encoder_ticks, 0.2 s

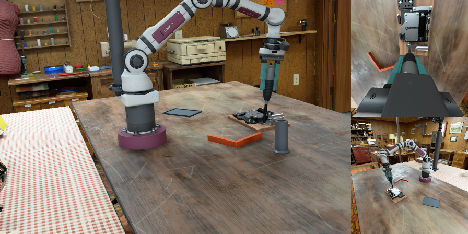R joints 7 46 68 -28 88 -117, 466 -65 151, -14 -1 -99, 98 -10 -14, 32. Camera -315 -1402 450, 29 92 -25, 95 -32 -7
2129,2572,2819,1735,3054,719,32

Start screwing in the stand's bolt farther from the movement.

2129,2570,2824,1730,3050,723,0
